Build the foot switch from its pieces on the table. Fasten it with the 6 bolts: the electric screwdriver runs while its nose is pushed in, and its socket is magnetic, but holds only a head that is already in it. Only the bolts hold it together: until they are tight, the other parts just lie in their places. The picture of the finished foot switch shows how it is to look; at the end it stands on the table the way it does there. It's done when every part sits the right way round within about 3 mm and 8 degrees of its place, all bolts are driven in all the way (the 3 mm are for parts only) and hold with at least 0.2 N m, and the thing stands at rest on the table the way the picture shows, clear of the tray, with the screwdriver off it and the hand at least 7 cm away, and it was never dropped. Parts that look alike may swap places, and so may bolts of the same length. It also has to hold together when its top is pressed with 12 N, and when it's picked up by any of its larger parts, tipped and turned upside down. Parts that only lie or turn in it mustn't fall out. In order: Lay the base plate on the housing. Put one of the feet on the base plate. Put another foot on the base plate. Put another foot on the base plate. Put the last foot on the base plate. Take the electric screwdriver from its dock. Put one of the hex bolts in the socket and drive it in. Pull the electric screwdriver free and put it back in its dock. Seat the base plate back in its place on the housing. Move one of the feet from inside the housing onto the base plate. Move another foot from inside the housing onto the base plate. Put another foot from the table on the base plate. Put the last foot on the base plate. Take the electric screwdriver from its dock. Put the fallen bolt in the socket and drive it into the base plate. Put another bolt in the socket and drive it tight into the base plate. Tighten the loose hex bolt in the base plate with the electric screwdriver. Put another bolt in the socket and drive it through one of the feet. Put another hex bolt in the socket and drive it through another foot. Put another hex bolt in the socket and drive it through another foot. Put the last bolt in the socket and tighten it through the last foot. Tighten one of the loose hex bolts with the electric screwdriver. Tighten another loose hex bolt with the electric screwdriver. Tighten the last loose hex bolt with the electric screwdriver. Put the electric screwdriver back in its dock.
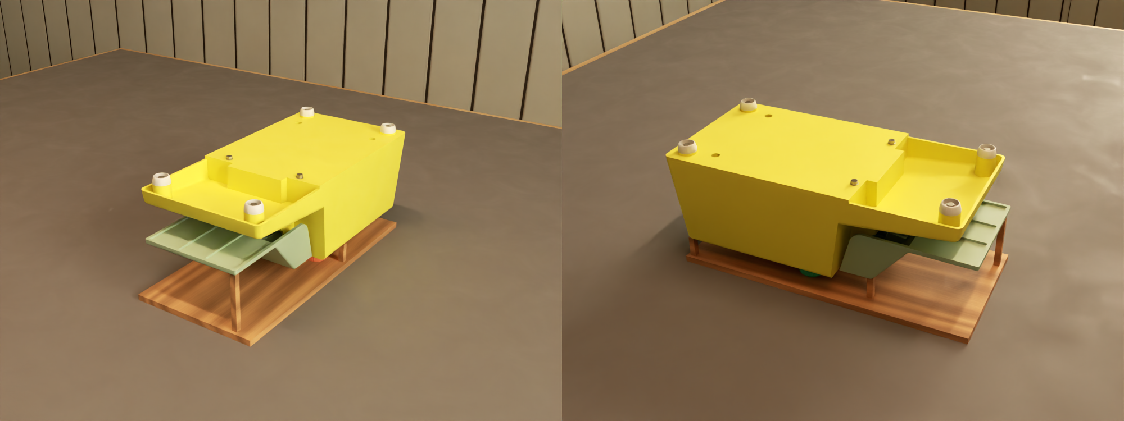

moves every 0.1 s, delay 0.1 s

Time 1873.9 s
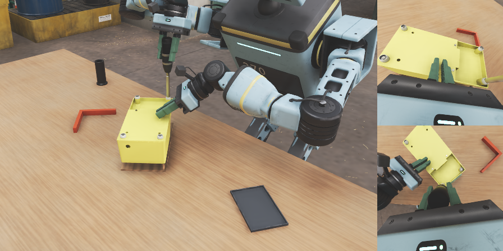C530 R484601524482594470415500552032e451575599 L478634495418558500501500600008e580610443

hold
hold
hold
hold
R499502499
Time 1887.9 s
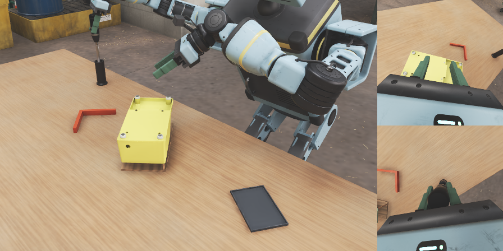C530 R406608619468594487462499592032e478592667 L478600495419559500501500600050e576589443

R500533500e509505508
R501531500
R501525500
R501519500
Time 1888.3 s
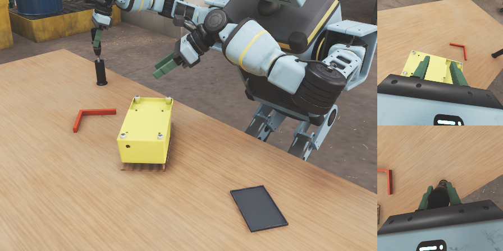C530 R406622619468594487462499592032e482593670 L478600495419559500501500600050e576589443

R501513500
R501509500
R500507501
R500508501
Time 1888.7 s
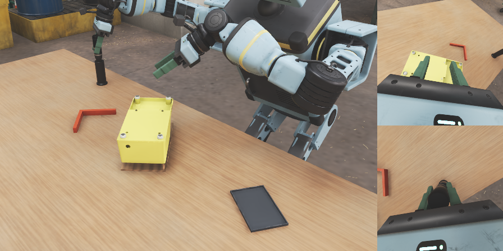C530 R406628619467593487462500592032e483593672 L479600495419559500501500600050e576589443

R500509501
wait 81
R500508500
R500506500
R500504500
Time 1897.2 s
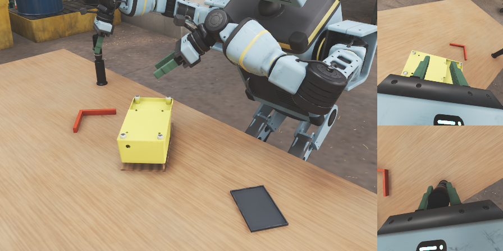C530 R406628619466593486462500592032e484593672 L479600495419559500501500600050e576589443

R500501501
R500498501
R500498502
R500498502
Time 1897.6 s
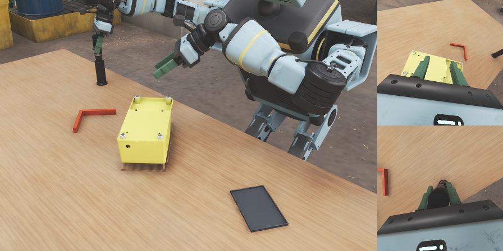C530 R406628619468594487462500592032e483593671 L478600495419559500501500600050e576589443

hold
hold
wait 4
R500500500
R500502500
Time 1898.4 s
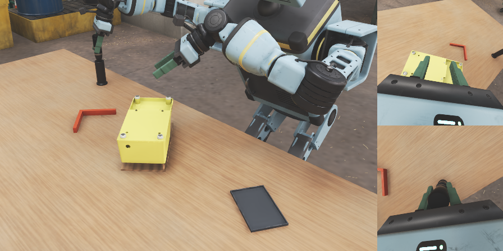C530 R406627620468594487462499592032e483593672 L478600495419559500501500600050e576589443

R500503500
R501503500
R501502500
R500502501
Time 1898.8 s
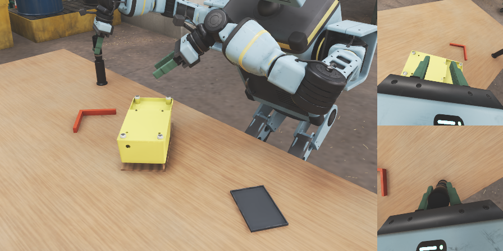C530 R406629619468594487462500592032e484593672 L478600495419559500501500600050e576589443

R500503501
hold
hold
hold
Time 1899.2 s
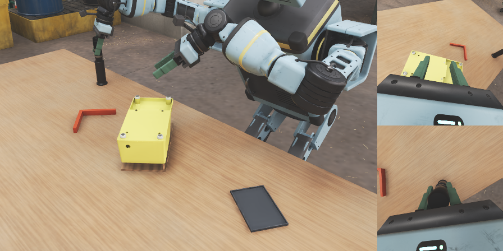C530 R406630620468594487462500592032e484593672 L478600495419559500501500600050e576589443

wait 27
R500500500500501500530
hold
hold
hold
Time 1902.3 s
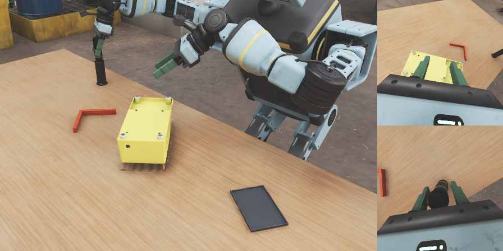C530 R406630620467594487463500593059e484593672 L478600495419559500501500600050e576589443

hold
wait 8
R501500501
R504498501
R507496503
